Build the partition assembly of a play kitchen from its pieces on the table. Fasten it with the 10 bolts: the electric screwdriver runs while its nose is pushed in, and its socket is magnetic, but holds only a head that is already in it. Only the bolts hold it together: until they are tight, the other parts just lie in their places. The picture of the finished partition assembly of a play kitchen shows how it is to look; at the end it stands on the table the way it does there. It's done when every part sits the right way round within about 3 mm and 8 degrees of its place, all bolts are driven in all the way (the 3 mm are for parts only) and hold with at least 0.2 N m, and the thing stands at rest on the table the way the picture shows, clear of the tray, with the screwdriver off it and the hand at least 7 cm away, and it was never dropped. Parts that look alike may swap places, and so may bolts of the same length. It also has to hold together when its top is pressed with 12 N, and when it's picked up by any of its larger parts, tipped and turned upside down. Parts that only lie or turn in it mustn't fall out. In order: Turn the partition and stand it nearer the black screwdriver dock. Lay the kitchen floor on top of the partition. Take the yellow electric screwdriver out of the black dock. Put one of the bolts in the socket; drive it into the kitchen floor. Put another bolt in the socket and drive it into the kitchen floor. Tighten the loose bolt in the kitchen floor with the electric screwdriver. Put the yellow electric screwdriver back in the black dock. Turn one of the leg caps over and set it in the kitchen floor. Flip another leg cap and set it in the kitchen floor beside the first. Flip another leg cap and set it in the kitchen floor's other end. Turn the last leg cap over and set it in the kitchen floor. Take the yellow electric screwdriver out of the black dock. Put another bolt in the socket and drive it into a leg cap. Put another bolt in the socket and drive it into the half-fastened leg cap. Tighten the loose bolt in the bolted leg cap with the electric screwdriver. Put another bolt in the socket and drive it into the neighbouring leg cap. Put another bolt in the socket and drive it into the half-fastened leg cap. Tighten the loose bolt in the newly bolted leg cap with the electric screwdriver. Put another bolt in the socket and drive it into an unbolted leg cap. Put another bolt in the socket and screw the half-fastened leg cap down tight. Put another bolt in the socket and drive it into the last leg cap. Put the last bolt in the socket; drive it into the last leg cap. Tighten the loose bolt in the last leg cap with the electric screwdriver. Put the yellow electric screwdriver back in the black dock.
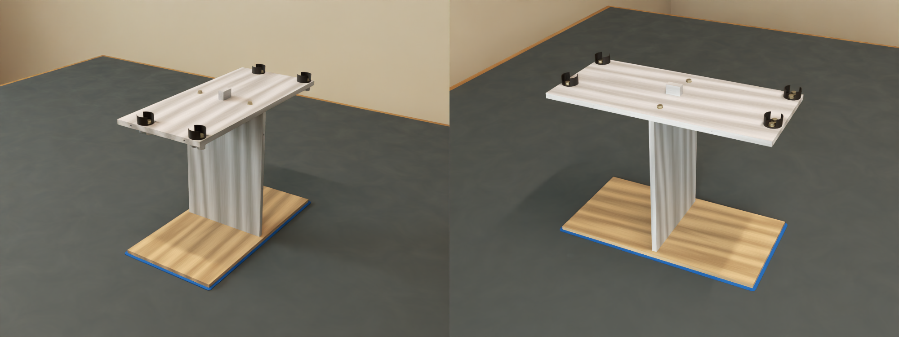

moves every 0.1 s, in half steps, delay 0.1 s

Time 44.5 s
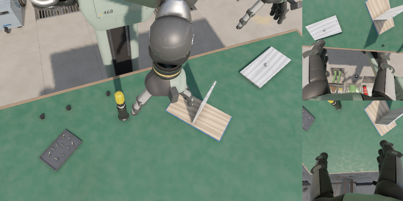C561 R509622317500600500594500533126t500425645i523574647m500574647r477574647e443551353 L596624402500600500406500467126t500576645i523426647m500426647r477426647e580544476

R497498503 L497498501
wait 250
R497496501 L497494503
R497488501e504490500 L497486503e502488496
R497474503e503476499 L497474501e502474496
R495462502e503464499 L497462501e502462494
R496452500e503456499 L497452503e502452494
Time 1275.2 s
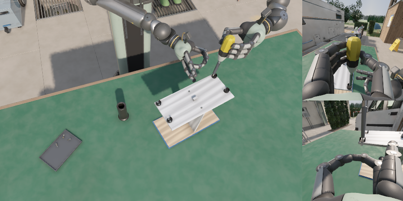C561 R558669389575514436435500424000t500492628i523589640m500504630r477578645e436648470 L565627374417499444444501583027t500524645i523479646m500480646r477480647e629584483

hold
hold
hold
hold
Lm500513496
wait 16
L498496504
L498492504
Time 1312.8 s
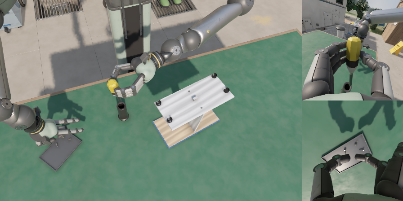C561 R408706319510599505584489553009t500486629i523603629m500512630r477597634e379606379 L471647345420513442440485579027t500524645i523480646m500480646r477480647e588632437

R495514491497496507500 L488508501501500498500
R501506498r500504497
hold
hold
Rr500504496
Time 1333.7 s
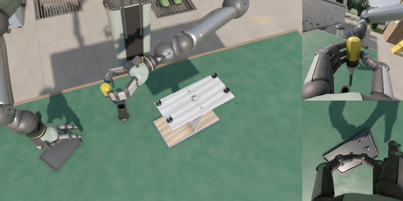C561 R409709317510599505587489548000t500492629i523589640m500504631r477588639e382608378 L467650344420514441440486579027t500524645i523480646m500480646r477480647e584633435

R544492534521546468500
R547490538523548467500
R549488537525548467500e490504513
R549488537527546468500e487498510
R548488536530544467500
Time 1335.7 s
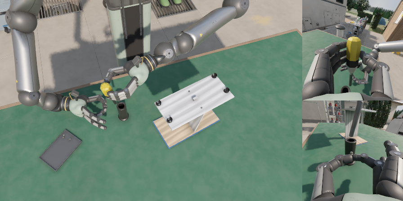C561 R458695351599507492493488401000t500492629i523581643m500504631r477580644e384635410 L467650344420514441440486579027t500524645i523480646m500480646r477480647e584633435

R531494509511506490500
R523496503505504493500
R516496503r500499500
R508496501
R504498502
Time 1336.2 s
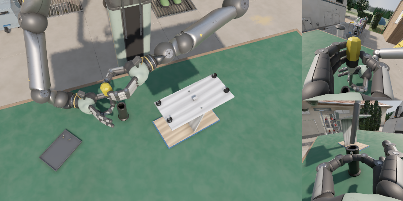C561 R465694352599497486486501401000t500492629i523578645m500504631r477578645e389640415 L467650344420514441440486579027t500524645i523480646m500480646r477480647e584633435

hold
hold
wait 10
Lt500475489
hold
hold
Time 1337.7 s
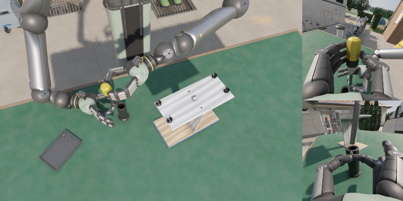C561 R465694352599497486486500401000t500492629i523578645m500504631r477577645e389640415 L467650344420514441440486579027t500524644i523479646m500480646r477480647e584633435

hold
hold
R503498503
R508496501 Lt500476490
R513496501 Lm500514495
R512498503
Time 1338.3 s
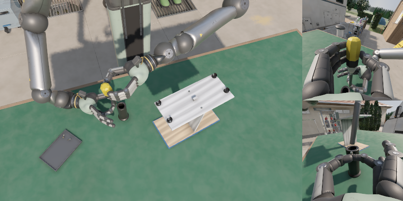C561 R466694352599497486486500401000t500492629i523578645m500504631r477577645e390641415 L467650344420514441440486579027t500523644i523479646m500480647r477480647e584633435

R509498504
hold
hold
Rt500503498i500502499m500495497r500503499
Ri500506497r500506497
Ri500507496r500508496
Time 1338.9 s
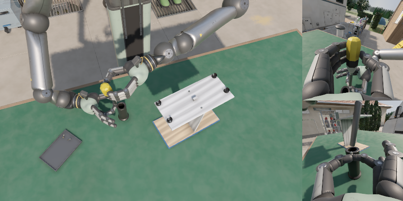C561 R467694352599497485485500401000t500492629i523579645m500504630r477579645e390641416 L467650344420514441440486579026t500524644i523479646m500480646r477480647e584633435

Rt500504498i500505497m500494496r500505497
Ri500501499m500493496r500501500
Rt500505497i500498501m500492495r500498501
Rt500503498i500497502m500494497r500497502
Ri500501500m500495497r500501500
Ri500503499r500503498
Ri500504498m500494497
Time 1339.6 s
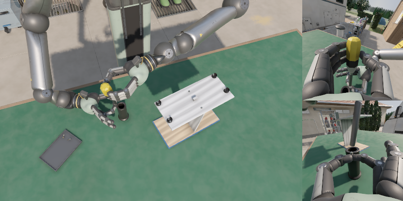C561 R467694352599497485485500401000t500492629i523582643m500504630r477583643e390641416 L467650344420514441440486579026t500524644i523479646m500480646r477480647e584633435

Rt500504498i500501499m500493496r500501499
Ri500498501r500498501
Rt500505497i500496502m500492495r500496502
Rt500503498i500498501m500495497r500497502
Ri500501499r500501500
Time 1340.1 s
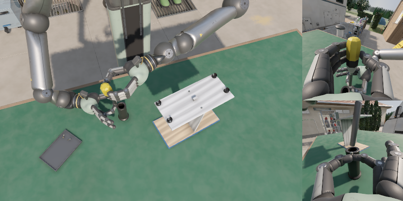C561 R467694352599497485485500401000t500492628i523582643m500504630r477582643e390641416 L467650344420514441440486579026t500524644i523479646m500480646r477480647e584633435

Ri500504498r500504498
Rr500504498
R504498502t500504498i500502499m500494496r500501499
Ri500498501m500493496r500498501
Rt500503499i500497502m500495498
Ri500500501r500501500
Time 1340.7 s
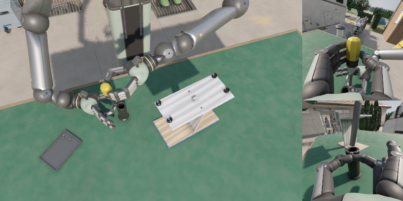C561 R467694352599497486486500401000t500492628i523586641m500504630r477585641e390641416 L467650344420514441440486579026t500524644i523479646m500480646r477480647e584633435

Ri500502499r500502499
Ri500503498r500503498
Ri500503498
Rr500502499
Rr500502499
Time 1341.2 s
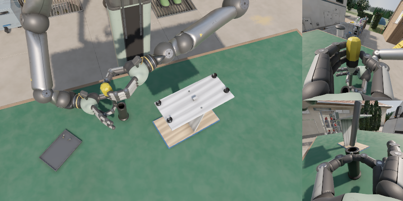C561 R467694352599497486486500401000t500492629i523589640m500503630r477588640e390641416 L467650344420514441440486579026t500524644i523479646m500480646r477480647e584633435

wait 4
L503500503
R505498502 L502510505
R507498503 L501518507
L500516504
R507496503 L501510503
L503504503
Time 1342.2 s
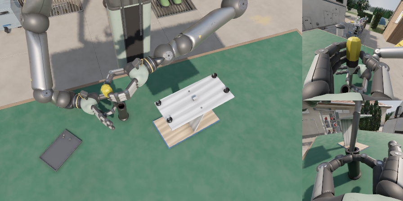C561 R467694352599497485485500401000t500492628i523589640m500503630r477588640e390641416 L467653345420514441440486579026t500524644i523479646m500480646r477480647e584634436

L503502503
L502500505
L503500508
hold
L503500508
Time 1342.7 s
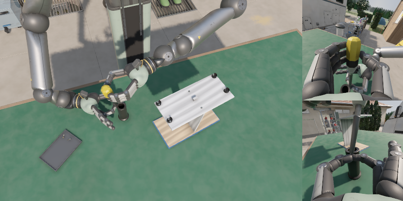C561 R467694352599497485485500401000t500492628i523589640m500503630r477588640e390641416 L467654345420514441440486579026t500523644i523479646m500480647r477480647e583635436

hold
L503498512496500500500
L505498524486500503500
L505500533477500503500
L509502534474500504500
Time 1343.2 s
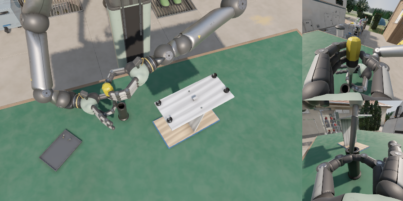C561 R467694352599497485485500401000t500492628i523589640m500503630r477588640e390641416 L467654348420510441440489579026t500523644i523479646m500479647r477480647e584636439

L511504531476500505500
L510506517
L507510505
hold
Li500514495
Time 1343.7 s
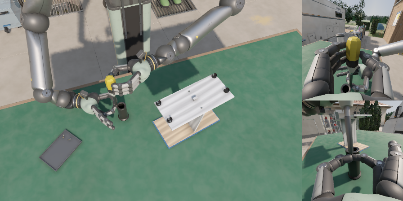C561 R467694352599497485485500401000t500492628i523589640m500504630r477588640e390641416 L469654353420498440440500580026t500524644i523479646m500480646r477480647e584638444

L504506502
Rt500503498 Le501496494
R506496501 L501502503
L499498502
hold
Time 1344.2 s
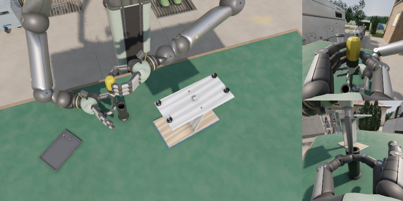C561 R467694352599497485485500401000t500492628i523589640m500504630r477588640e391641416 L469654353420498440440500580026t500524644i523479646m500480646r477480647e584638444

hold
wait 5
L504504502
L506508501
L506510501
hold
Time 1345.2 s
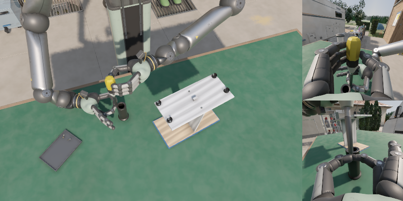C561 R467694352599497485485500401000t500492628i523589640m500504630r477588640e391641416 L469654353420498440440500580026t500524644i523479646m500480646r477480647e584638444

hold
hold
L502502501
L499498502
hold
hold
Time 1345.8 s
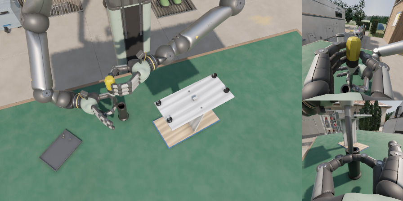C561 R467694352599497485485500401000t500492628i523589640m500504630r477588640e391641416 L468654353420499440440500580026t500524644i523479646m500480646r477480647e584638444

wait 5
L504504502
L506508501
L506510501
hold
L504508502
Lt500476491
